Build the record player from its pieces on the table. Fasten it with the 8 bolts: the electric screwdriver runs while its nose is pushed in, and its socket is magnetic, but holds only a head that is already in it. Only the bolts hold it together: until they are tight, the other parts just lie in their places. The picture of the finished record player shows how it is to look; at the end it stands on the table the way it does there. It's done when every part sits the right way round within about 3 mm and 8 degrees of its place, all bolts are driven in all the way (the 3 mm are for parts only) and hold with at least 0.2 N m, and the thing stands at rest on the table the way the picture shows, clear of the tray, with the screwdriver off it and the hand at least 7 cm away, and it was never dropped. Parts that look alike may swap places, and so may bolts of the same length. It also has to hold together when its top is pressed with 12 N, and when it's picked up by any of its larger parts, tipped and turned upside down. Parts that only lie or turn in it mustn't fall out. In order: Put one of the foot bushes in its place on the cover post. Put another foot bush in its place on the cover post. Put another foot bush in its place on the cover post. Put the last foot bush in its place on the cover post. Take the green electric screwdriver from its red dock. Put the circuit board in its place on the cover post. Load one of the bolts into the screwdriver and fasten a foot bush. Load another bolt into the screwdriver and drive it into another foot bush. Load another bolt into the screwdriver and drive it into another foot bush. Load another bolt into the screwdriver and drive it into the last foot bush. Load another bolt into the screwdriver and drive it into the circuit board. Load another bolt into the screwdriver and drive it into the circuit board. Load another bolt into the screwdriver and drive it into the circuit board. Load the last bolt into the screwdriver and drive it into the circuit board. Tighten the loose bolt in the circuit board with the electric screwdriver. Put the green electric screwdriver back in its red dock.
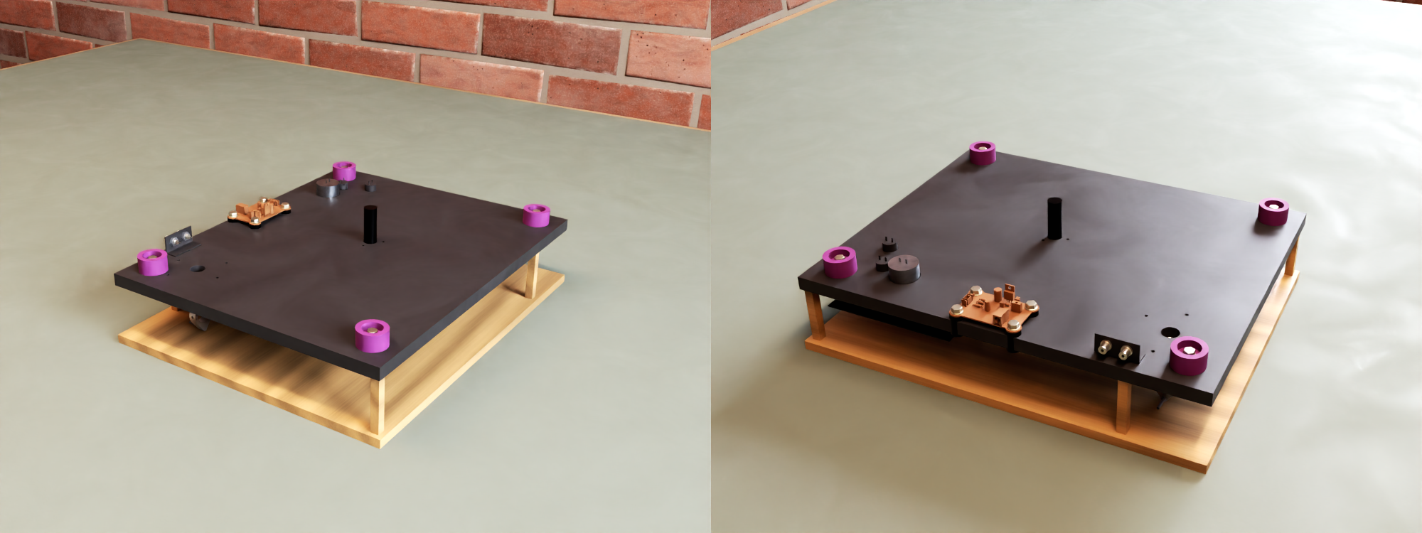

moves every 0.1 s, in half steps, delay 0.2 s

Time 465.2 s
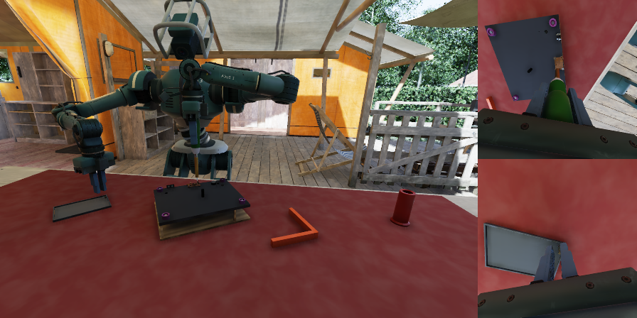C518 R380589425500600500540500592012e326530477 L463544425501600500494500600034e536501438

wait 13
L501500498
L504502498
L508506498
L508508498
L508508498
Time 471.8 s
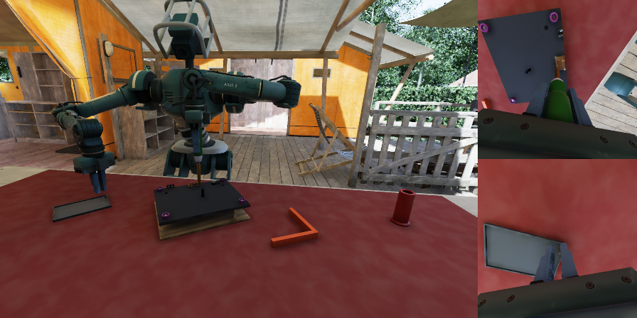C518 R380588425500600500540500592012e326530477 L465551425502600499494501600034e538505439

hold
Le487578499
L500508500
hold
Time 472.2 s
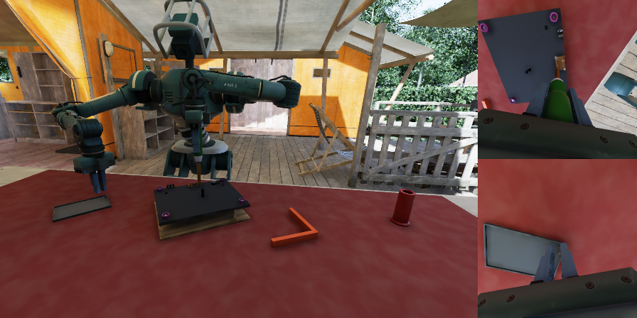C518 R380588425500600500540500592012e326530477 L465550425502600499494501600034e537510439

hold
hold
hold
hold
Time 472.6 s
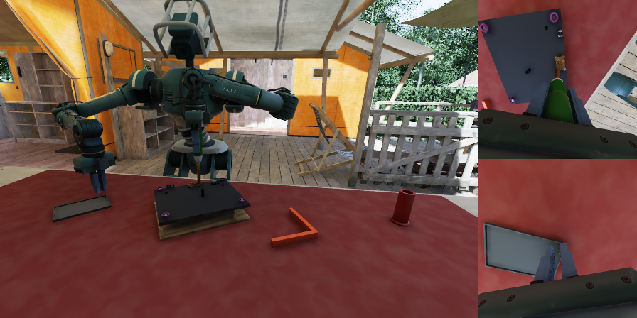C518 R380588425500600500540500592012e326530477 L465551425501600499494501600034e536514439

L502508501
hold
L500508500
L500508500
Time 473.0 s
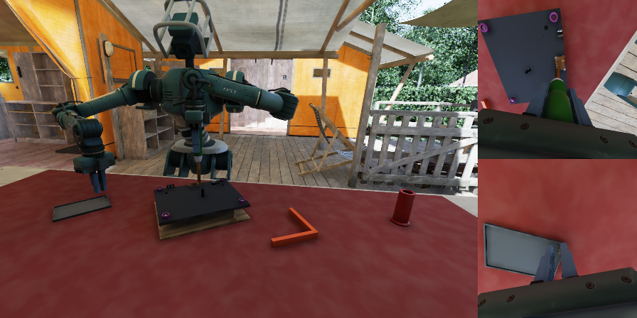C518 R380588425500600500540500592012e326530477 L465551425501600499494501600034e536514439

hold
hold
L500508500
L500508500
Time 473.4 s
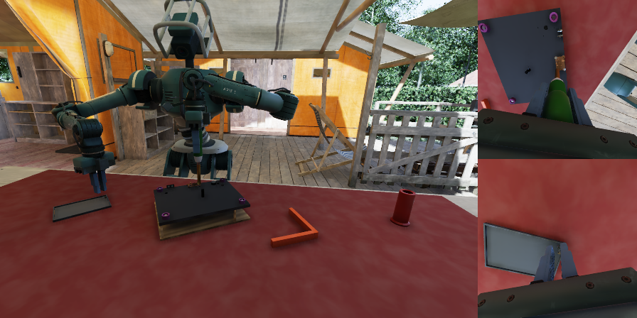C518 R380588425500600500540500592012e326530477 L465551425501600500494500600034e536514439

hold
hold
L500508500
hold
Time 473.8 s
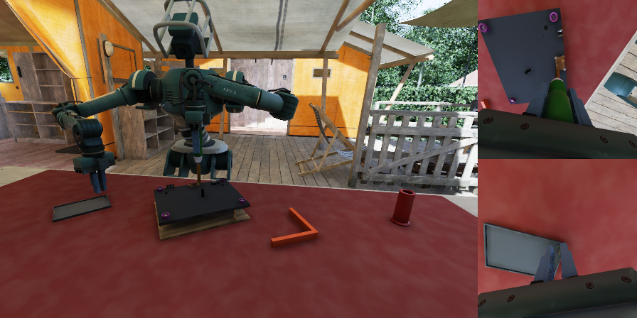C518 R380588425500600500540500592012e326530477 L465551425501600500494500600034e536514439

hold
L500508500
hold
hold
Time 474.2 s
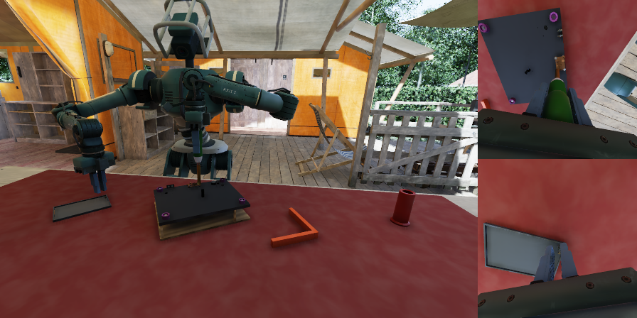C518 R380588425500600500540500592012e326530477 L465551425501600500494500600034e536515439

L500508500
hold
hold
L502508501
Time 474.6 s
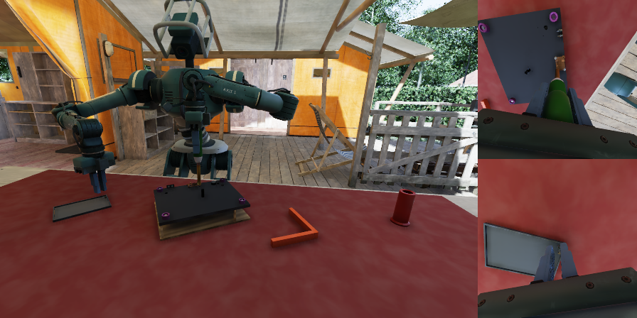C518 R380588425500600500540500592012e326530477 L465551425501600499494501600034e536515439

hold
L500508500
L500508500
L500510500
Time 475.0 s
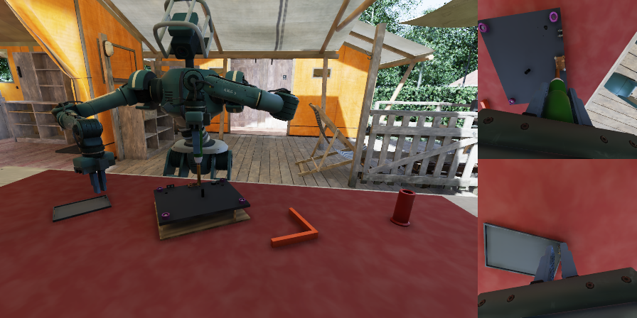C518 R380588425500600500540500592012e326530477 L465551425501600499494501600034e536515439

hold
hold
hold
hold
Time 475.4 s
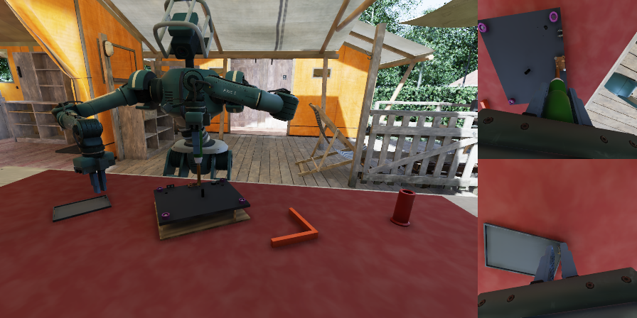C518 R380588425500600500540500592012e326530477 L465552425501600500494501600034e536515439

hold
L500510500
hold
L500508500
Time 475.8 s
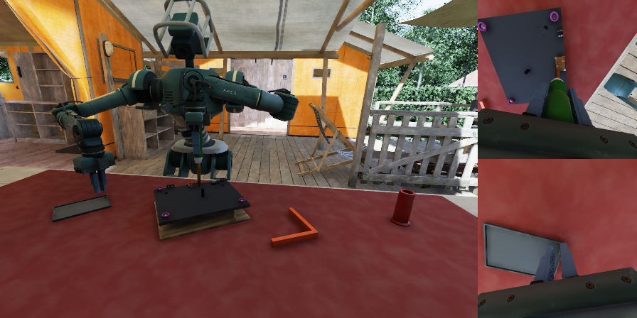C518 R380588425500600500540500592012e326530477 L465552425501600500494500600034e536515439

hold
hold
hold
hold
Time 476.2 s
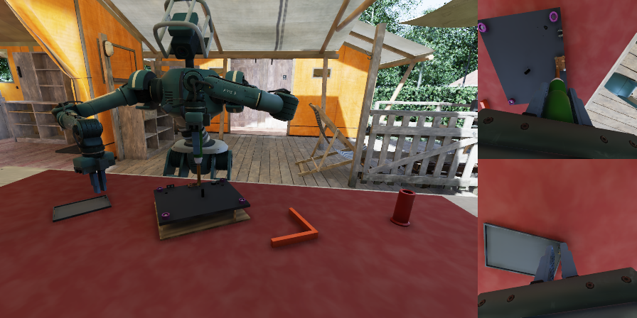C518 R380588425500600500540500592012e326530477 L465552425501600500494501600034e536515439

hold
hold
hold
hold
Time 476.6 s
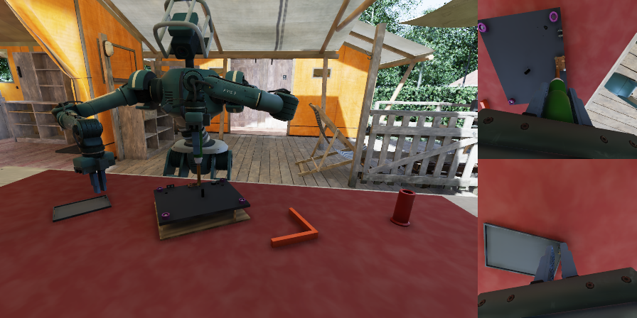C518 R380588425500600500540500592012e326530477 L465552425501600500494501600034e536515439

hold
hold
hold
hold
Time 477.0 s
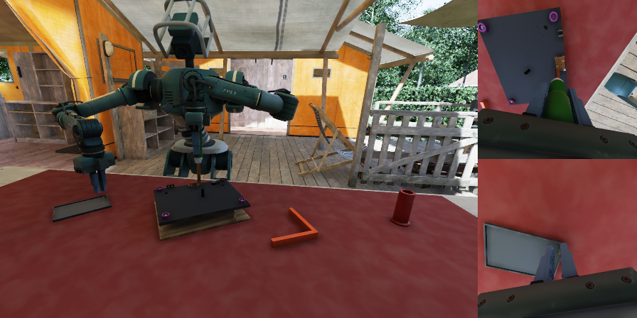C518 R380588425500600500540500592012e326530477 L465552425501600500494501600034e536515439

hold
hold
hold
hold
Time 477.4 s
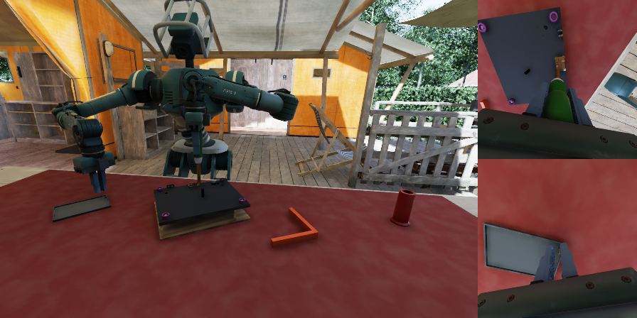C518 R380588425500600500540500592012e326530477 L465552425501600500494501600034e536515439

hold
hold
hold
hold
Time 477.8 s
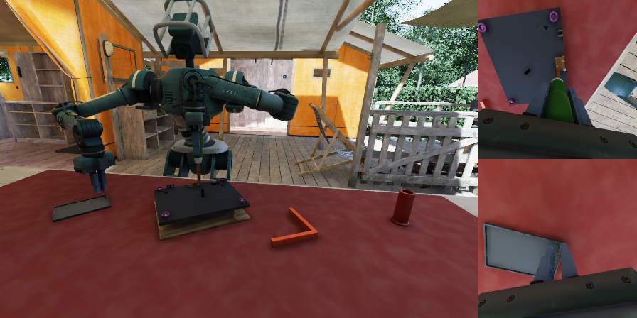C518 R380588425500600500540500592012e326530477 L465552425501600500494501600034e536515439

hold
hold
hold
hold
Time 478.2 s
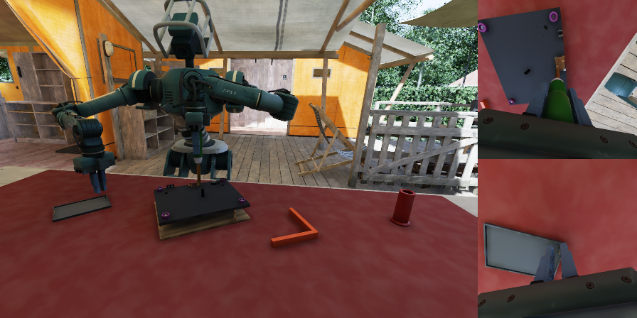C518 R380588425500600500540500592012e326530477 L465552425501600500494501600034e536515439

hold
hold
hold
hold
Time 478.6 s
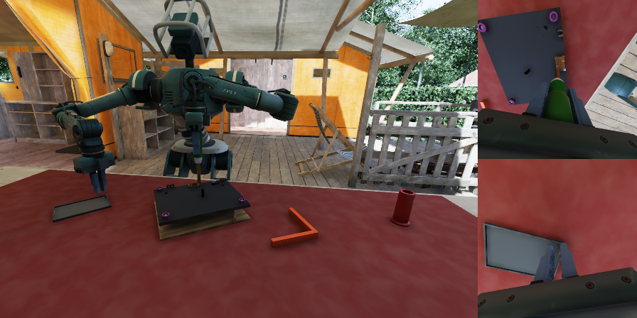C518 R380588425500600500540500592012e326530477 L465552425501600500494501600034e536515439

hold
hold
hold
hold
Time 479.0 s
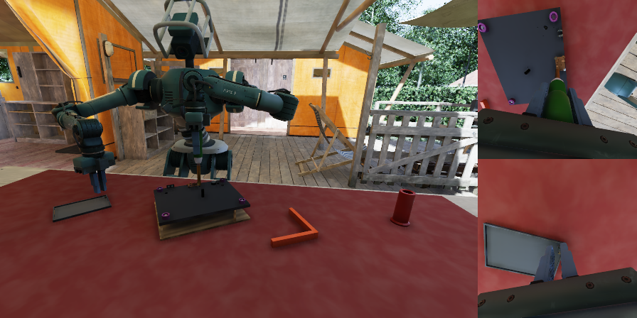C518 R380588425500600500540500592012e326530477 L465552425501600500494501600034e536515439

hold
hold
hold
hold
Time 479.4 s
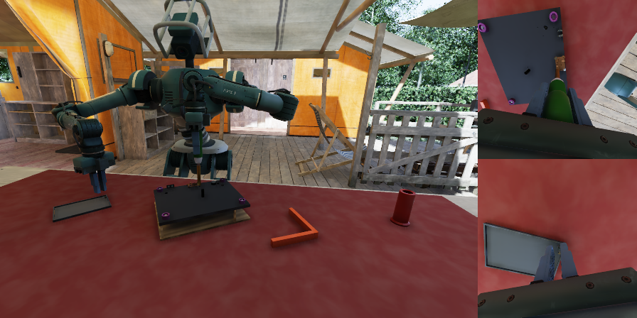C518 R380588425500600500540500592012e326530477 L465552425501600500494501600034e536515439

hold
hold
hold
hold
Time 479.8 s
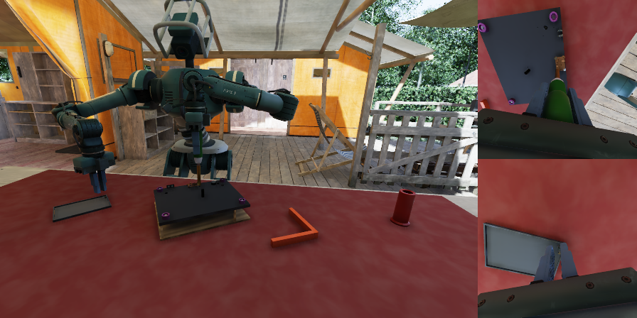C518 R380588425500600500540500592012e326530477 L465552425501600500494501600034e536515439

hold
hold
hold
hold
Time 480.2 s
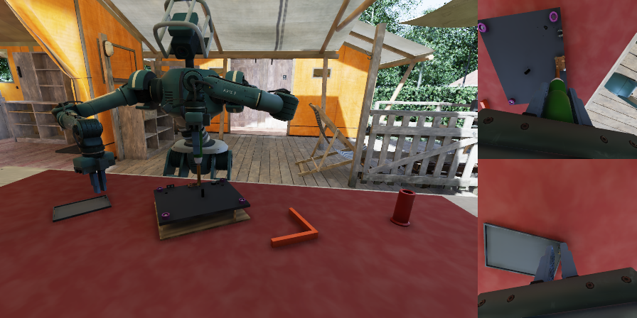C518 R380588425500600500540500592012e326530477 L465552425501600500494501600034e536515439

hold
hold
L500506500
L501498498e503490499
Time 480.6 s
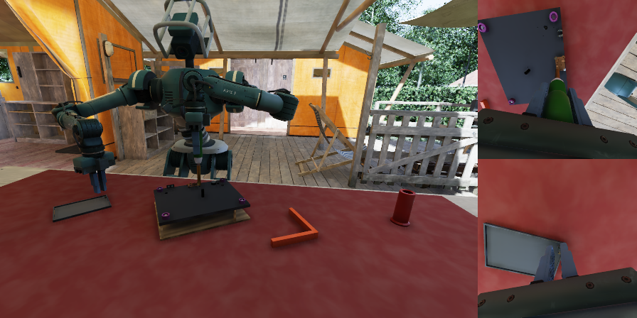C518 R380588425500600500540500592012e326530477 L465552425501600500494501600034e536515439

L501492498
L500494500e503480499
hold
L502494501
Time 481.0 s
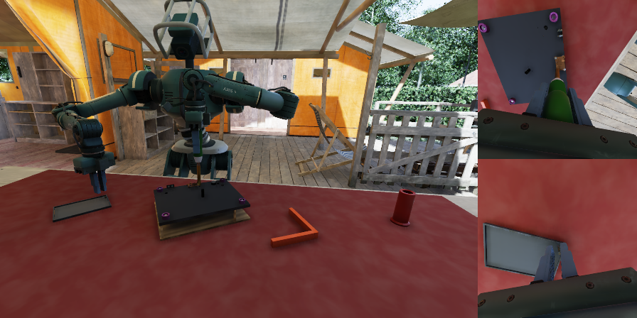C518 R380589425500600500540500592012e326530477 L465551425501600500494500600034e537513439

Le501490498
Re500502500 L500492500
L500492500
L500490500e500480500
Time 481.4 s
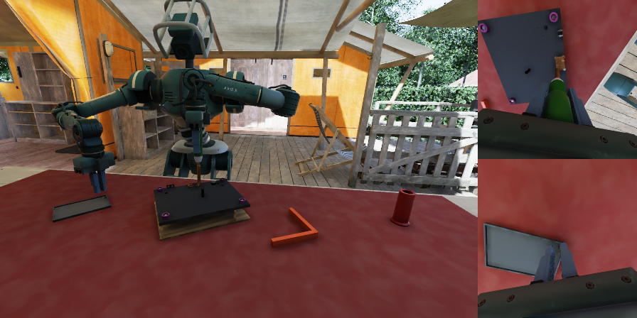C518 R380589425500600500540500592012e325531477 L465551425501600500494500600034e537510439

L500498500
hold
hold
hold
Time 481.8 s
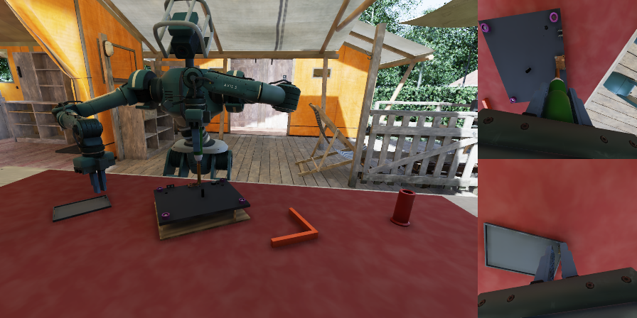C518 R380588425500600500540500592012e326529477 L465550425501600500494500600034e537508439

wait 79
R506502499
R509504497
R511504498
R509504497
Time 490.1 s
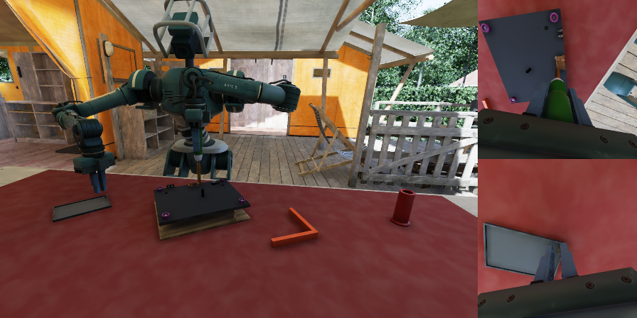C518 R380589424500600500540500592012e326530476 L465550425501600500494500600034e537508439

R509504497
R508506498
R504508498
R501508498
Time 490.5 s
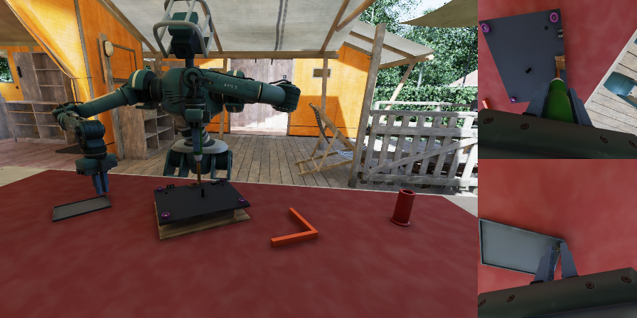C518 R382590424500600500540500592012e328531475 L465550425501600500494500600034e537508439

R500508500
R502508501
R500508500
R500506500
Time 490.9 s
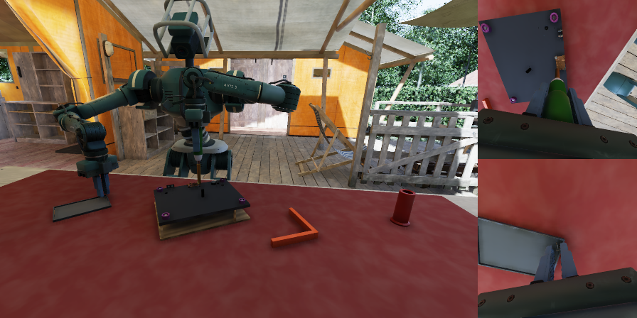C518 R383591424500600500540500592012e328531475 L465550425501600500494500600034e537508439

R500506500
R500504500
R500504500
R500504500
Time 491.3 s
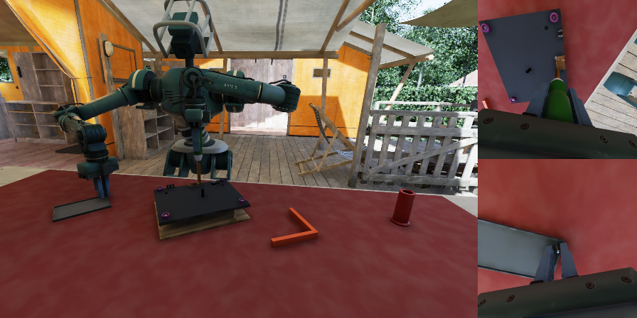C518 R383593424500600500540500592012e328532475 L465550425501600500494500600034e537508439

R500500500
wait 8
R500500500500500500495
hold
hold
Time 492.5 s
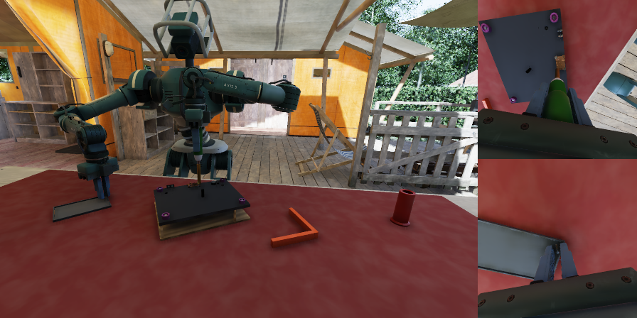C518 R383593424500600500540500592012e328532475 L465550425501600500494500600034e537508439

hold
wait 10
R500498500
hold
R499496497
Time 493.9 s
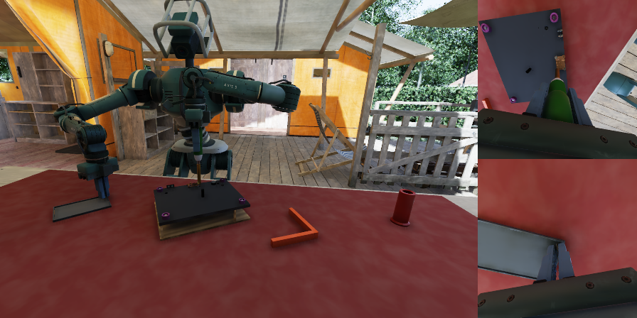C518 R383593424500600500540500592006e328532475 L465550425501600500494500600034e537508439

R500496493
R500498486
R499500480
R497500479
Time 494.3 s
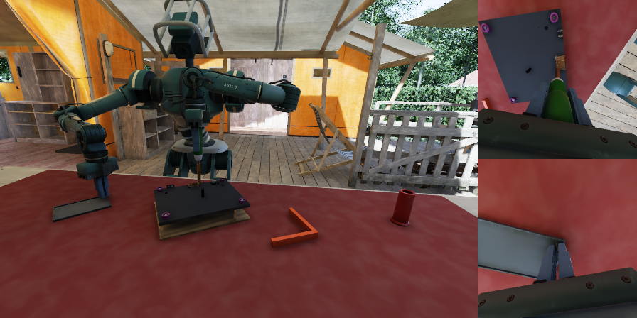C518 R383592423500600500540500592006e329532474 L465550425501600500494500600034e537508439

R495500478
R496502483
R499504487
R499504494
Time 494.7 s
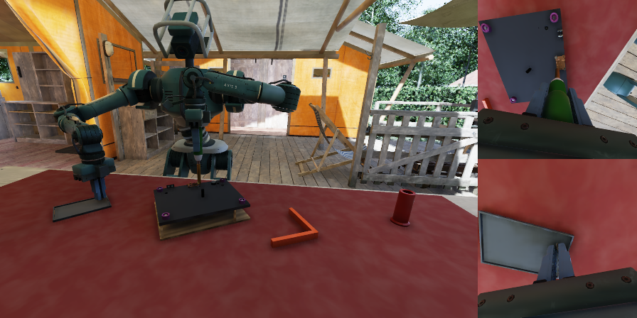C518 R382592418500600500540500592006e331532472 L465550425501600500494500600034e537508439

R499504497
hold
hold
hold
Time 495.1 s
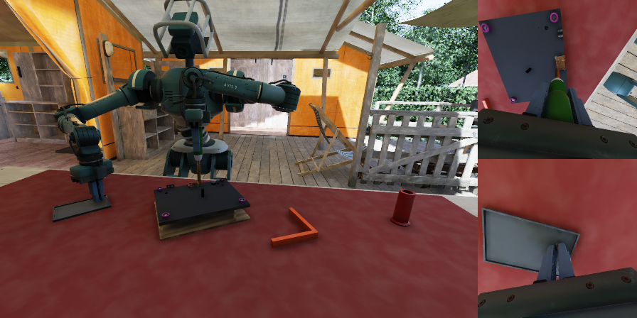C518 R382593417500600500540500592006e331532472 L465550425501600500494500600034e537508439

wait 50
R499502502500500500507
hold
hold
hold
hold
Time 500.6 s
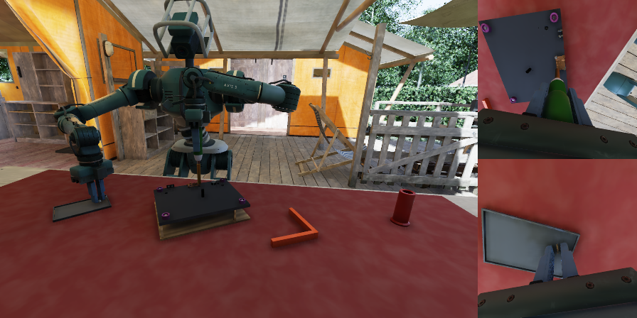C518 R382593417500600500540500592013e331532472 L465550425501600500494500600034e537508439

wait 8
R500498500
R497488501
R492476502
R488476504
R487482506
R492490505
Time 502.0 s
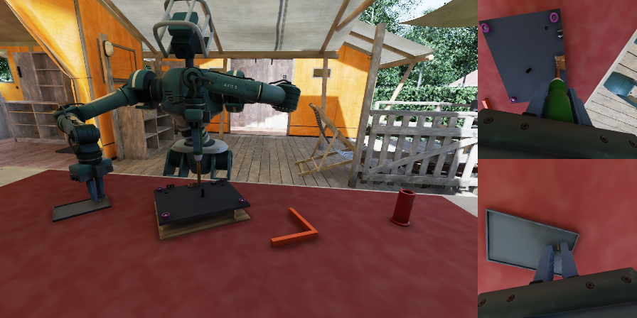C518 R381590417500600500540500592013e330531473 L465550425501600500494500600034e537508439

hold
hold
hold
hold
